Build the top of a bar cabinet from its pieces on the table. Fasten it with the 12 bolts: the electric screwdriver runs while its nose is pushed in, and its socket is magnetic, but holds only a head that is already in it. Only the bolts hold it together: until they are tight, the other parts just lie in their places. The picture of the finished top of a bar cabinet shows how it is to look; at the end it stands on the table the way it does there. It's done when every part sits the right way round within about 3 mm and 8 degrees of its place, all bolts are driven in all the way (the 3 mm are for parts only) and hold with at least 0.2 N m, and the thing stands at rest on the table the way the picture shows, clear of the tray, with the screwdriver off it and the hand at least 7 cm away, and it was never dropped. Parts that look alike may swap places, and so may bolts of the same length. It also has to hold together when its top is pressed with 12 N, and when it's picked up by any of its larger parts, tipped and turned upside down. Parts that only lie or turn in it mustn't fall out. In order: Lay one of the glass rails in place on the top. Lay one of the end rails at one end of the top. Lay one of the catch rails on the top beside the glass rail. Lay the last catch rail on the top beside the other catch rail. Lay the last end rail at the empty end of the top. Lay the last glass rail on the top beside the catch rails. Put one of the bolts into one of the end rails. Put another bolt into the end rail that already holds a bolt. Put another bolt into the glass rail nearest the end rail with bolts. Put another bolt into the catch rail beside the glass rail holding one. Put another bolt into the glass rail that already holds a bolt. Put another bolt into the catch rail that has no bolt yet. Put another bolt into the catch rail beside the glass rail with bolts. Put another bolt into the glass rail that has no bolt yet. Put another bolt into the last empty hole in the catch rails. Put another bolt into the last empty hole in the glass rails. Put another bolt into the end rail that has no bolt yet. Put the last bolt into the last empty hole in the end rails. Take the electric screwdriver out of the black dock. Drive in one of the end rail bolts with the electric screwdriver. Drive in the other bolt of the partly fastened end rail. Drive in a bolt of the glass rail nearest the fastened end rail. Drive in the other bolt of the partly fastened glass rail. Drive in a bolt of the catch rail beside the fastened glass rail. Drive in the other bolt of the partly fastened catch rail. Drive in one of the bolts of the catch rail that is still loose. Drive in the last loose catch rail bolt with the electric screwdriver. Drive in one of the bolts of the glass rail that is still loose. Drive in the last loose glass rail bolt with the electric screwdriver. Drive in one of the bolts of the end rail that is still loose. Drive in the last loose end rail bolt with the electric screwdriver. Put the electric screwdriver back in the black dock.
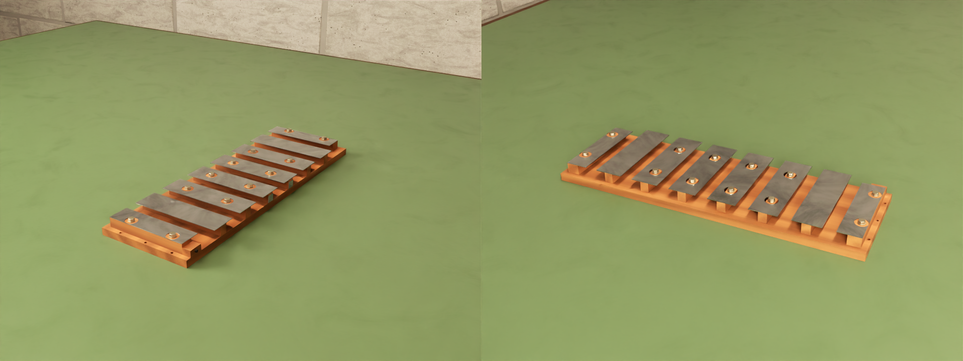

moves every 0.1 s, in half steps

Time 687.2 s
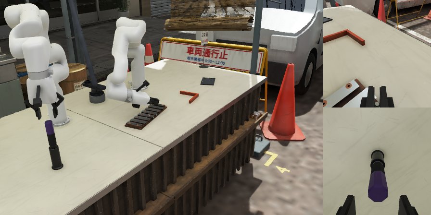C524 R382631524500600500401500485054e346552623 L485674651589535529530502405006e447576705

L464512447499544484500
L475522464499532491500
L491520484499516496500
L499516496
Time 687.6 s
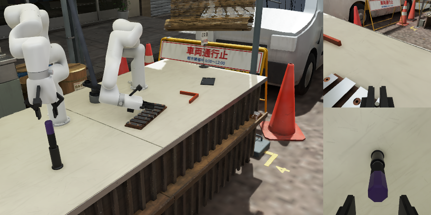C524 R382631524500600500401500485054e346552623 L480678644595529510511500401006e442579704

L504508499
hold
hold
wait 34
L500502500
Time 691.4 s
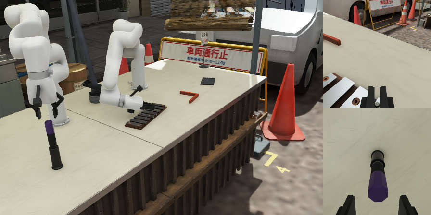C524 R382631524500600500401500485054e346552623 L480678644595529511511500401006e442580703

L500504500
L500506500
L499504498
L499504498
